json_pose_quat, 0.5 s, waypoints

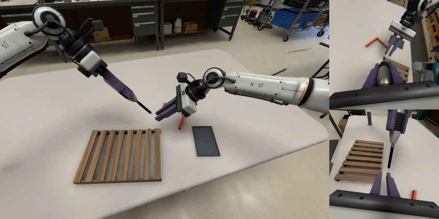R 499 33 113, 0 69 -72, 100 0 0, 17. L 512 144 224, 0 -55 -84, -81 -49 32, 36. Base. Head 1 48. Camera 149 2 541, 67 2 -74, 2 -100 0
{"right": {"position": [0.499, 0.033, 0.113], "rotation": [0.263, -0.656, -0.656, -0.265], "gripper": 0.017}, "left": {"position": [0.512, 0.144, 0.224], "rotation": [0.255, 0.853, -0.436, 0.129], "gripper": 0.036}, "base": [0.000, 0.000, 0.000], "head": [0.023, 0.838]}

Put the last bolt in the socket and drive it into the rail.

{"right": {"position": [0.400, 0.029, 0.089], "rotation": [0.247, -0.649, -0.680, -0.234], "gripper": 0.000}, "left": {"position": [0.496, 0.110, 0.214], "rotation": [0.143, 0.960, -0.239, 0.034], "gripper": 0.026}}
